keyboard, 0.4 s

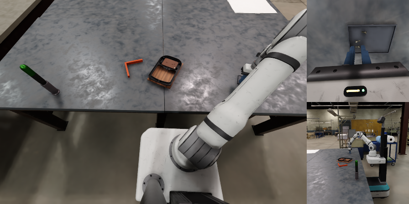R 585 638 500, 1 100 0, 95 0 -30, 16. Base. Camera 658, 0 88 48, 100 0 0

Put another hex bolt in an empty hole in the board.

> f3
